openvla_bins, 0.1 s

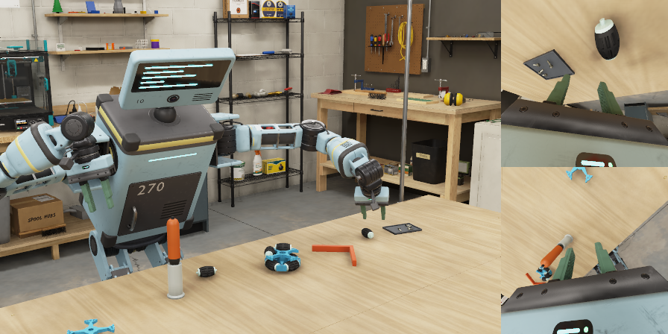R -381 97 1560, 23 96 18, -97 21 16, 39. L 432 169 2139, 21 73 65, -95 0 31, 53. Base. Camera 707, -1 -98 -22

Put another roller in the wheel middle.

128 128 128 128 128 128 90 127 130 123 113 108 134 122 128 128 128
